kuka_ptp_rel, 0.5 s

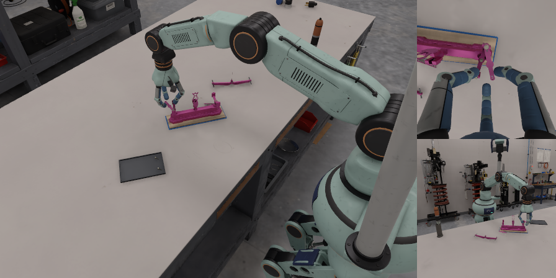R joints -2 59 46 0 66 -29, 661 19 86, 0 0 -100, 86 51 0, 32, tips 0 -24 146, 21 12 147, -20 12 146. Torso joints 253. Base. Camera -14 649 836, 42 -54 -73, -79 -61 -1

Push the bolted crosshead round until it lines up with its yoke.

GRIP(31.9)
SET_thumb({thumb_x 0.0, thumb_y -0.7, thumb_z 1.3})
